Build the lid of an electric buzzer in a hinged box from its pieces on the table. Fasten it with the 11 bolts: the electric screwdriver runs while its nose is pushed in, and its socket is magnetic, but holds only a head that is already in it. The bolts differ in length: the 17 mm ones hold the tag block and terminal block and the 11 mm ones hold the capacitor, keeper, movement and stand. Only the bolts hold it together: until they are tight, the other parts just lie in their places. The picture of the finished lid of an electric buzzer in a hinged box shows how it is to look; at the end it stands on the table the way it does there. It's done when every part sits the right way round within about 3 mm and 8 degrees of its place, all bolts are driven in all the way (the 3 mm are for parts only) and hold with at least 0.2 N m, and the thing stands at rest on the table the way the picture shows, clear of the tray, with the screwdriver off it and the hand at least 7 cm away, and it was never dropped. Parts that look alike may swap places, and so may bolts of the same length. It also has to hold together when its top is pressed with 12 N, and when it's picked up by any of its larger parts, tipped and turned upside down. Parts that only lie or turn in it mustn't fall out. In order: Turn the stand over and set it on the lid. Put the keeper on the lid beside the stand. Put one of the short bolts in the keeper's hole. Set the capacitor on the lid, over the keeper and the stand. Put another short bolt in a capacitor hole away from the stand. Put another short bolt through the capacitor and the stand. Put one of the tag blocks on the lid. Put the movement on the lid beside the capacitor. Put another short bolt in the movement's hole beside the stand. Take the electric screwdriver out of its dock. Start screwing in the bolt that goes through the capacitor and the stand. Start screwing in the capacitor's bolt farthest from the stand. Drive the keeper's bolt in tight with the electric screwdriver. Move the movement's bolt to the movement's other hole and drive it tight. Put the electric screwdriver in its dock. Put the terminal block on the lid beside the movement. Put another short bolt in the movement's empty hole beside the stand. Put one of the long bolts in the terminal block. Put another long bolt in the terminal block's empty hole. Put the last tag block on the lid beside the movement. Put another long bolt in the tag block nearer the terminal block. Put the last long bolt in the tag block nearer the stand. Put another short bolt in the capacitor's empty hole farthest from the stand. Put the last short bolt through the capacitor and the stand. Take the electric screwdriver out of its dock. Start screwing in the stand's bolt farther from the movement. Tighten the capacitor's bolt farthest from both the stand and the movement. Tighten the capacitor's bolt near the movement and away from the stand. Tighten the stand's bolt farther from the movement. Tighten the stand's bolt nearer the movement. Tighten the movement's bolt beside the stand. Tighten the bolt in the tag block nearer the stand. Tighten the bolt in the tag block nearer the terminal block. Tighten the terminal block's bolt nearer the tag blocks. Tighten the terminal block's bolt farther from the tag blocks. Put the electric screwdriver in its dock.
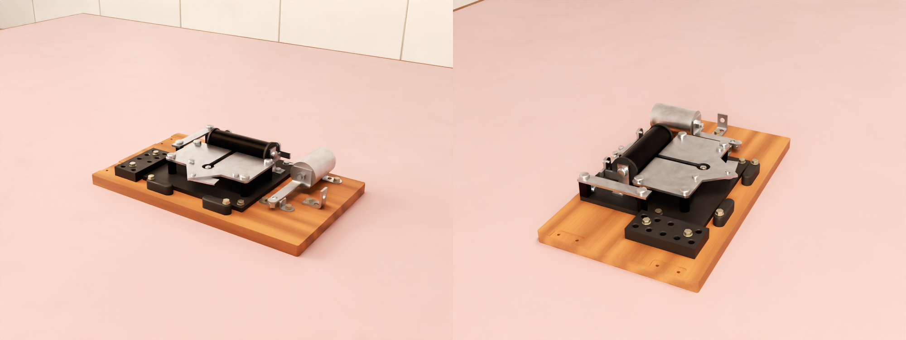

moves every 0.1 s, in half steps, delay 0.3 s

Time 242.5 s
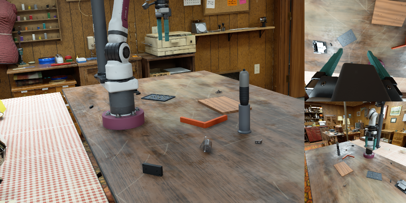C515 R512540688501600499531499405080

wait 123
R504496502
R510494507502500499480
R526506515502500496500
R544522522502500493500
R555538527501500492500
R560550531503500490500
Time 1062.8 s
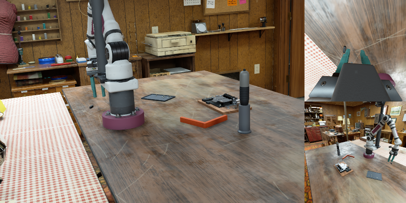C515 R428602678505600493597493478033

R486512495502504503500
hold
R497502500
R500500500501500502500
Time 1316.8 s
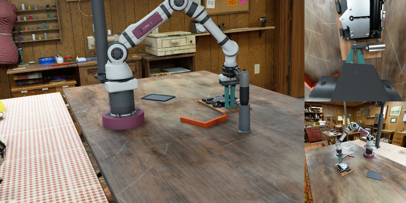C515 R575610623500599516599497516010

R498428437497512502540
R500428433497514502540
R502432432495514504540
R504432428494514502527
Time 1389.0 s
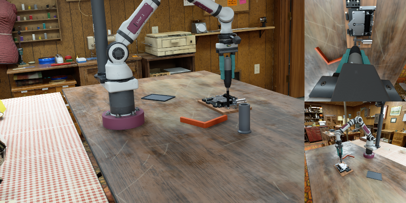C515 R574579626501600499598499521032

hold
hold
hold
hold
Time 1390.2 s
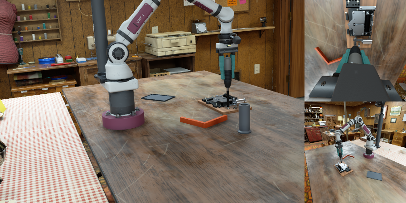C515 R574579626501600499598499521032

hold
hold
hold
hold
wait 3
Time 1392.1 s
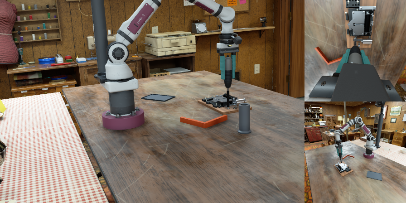C515 R575579625500600500598500521032

hold
hold
hold
hold
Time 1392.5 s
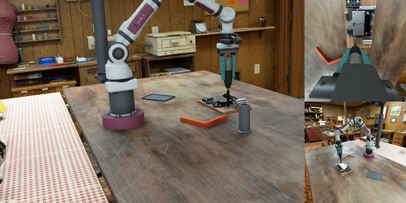C515 R575579625500600499598500521032

hold
hold
hold
hold
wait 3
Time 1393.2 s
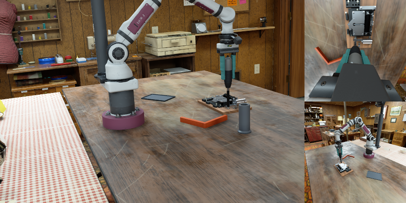C515 R575579625500600499598500521032

hold
hold
hold
hold
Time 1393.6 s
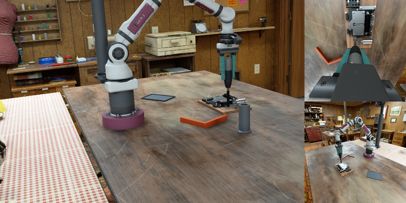C515 R575579625500600499598500521032

hold
hold
hold
hold
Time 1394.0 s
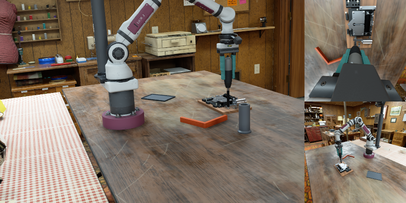C515 R575579625500600499598500521032

hold
hold
hold
hold
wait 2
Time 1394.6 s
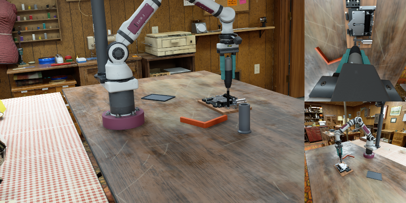C515 R575579625500600499598500521032

hold
hold
hold
hold
hold
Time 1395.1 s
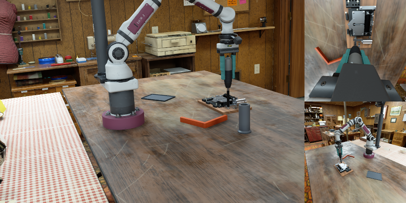C515 R575579625500600499598500521032

hold
hold
hold
hold
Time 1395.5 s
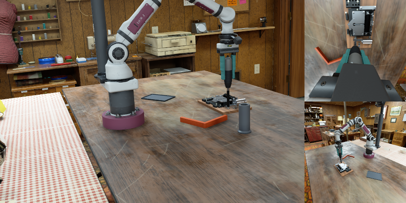C515 R575579625500600499598500521032

hold
hold
hold
hold
hold
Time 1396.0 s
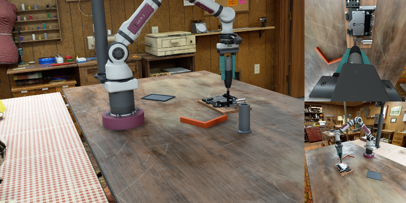C515 R575579625500600499598500521032

hold
hold
hold
hold
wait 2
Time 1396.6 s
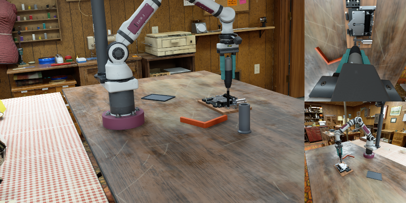C515 R575579625500600499598500521032

hold
hold
hold
hold
R502500499
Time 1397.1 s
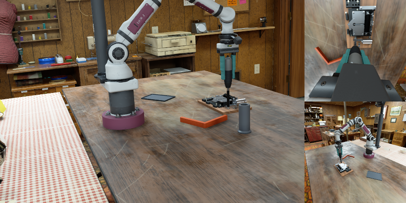C515 R575579625500600499598500521032

hold
R502500499
hold
R502500499
R503498500
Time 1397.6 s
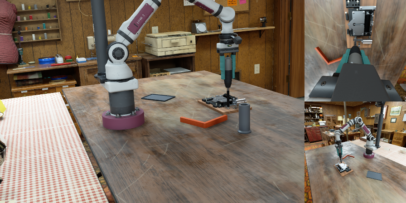C515 R575579625500600500598500521032

hold
hold
R500500500
hold
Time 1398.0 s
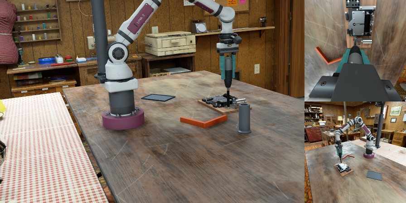C515 R575579625501600499598500521032

hold
hold
hold
hold
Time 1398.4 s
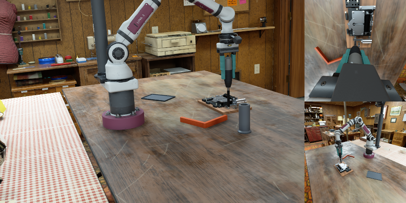C515 R575579625501600499598499522032

hold
hold
hold
hold
hold
